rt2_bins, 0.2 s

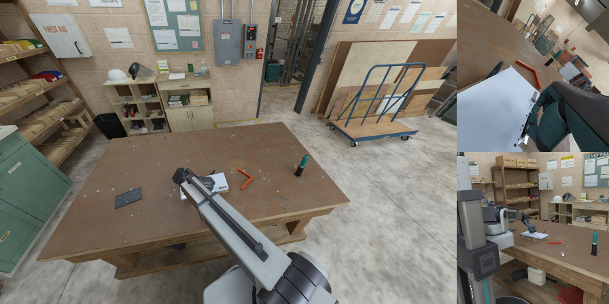R 601 174 67, -2 -14 -99, 14 -98 13, 0, tips 18 41 103, 20 53 102, 7 32 72, -8 30 65, -17 31 59. Base. Camera 36 157 872, 73 -13 -67, -18 -98 0

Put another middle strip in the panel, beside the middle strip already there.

0 127 128 126 128 128 126 255 128 128 128 128 128 128 128 128 128 128 128 128 128 128 128 128 128 128
